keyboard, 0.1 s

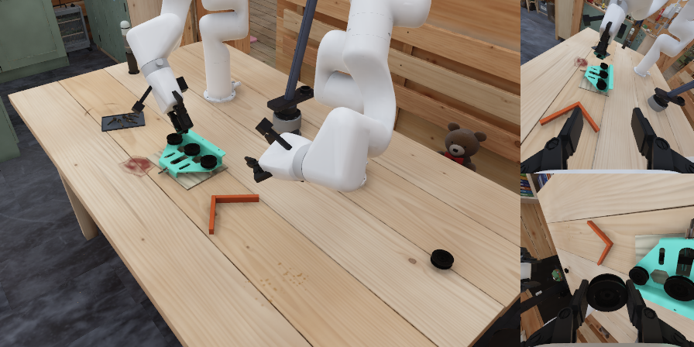R -214 626 1020, 43 74 -52, -40 67 62, 49. L 6 582 824, -59 33 73, 63 -38 68, 66. Camera 810, 0 62 79, 100 0 0

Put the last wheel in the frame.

R> a11 f12 w13 i5 q1 j5 x19 L> d20 f6 s7 k2 q1 l3
